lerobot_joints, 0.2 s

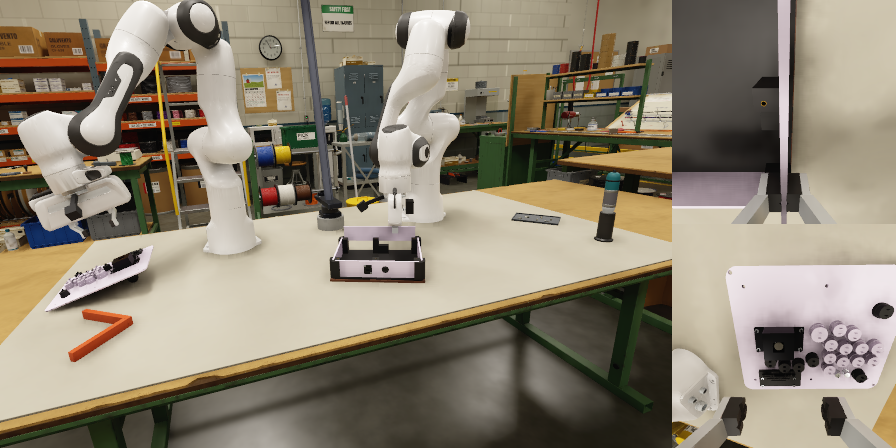R joints -60 -7 -5 153 7 49 -72, 227 -681 924, -1 27 -96, 2 -96 -27, 56. L joints 3 10 35 156 -20 17 -59, 349 88 842, 0 0 -100, -89 45 0, 3. Camera 1278 -384 1172, -91 29 -29, 32 95 -5
{"right_j1.pos": -59.9, "right_j2.pos": -6.9, "right_j3.pos": -4.9, "right_j4.pos": 152.8, "right_j5.pos": 7.5, "right_j6.pos": 48.8, "right_j7.pos": -71.5, "right_grip.pos": 70, "left_j1.pos": 3.4, "left_j2.pos": 10.0, "left_j3.pos": 35.4, "left_j4.pos": 155.7, "left_j5.pos": -19.8, "left_j6.pos": 17.1, "left_j7.pos": -59.5, "left_grip.pos": 4}

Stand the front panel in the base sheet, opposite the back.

{"right_j1.pos": -59.9, "right_j2.pos": -6.9, "right_j3.pos": -4.9, "right_j4.pos": 152.8, "right_j5.pos": 7.5, "right_j6.pos": 48.8, "right_j7.pos": -71.6, "right_grip.pos": 70, "left_j1.pos": 4.6, "left_j2.pos": 11.1, "left_j3.pos": 33.8, "left_j4.pos": 155.4, "left_j5.pos": -22.0, "left_j6.pos": 16.5, "left_j7.pos": -57.8, "left_grip.pos": 0}
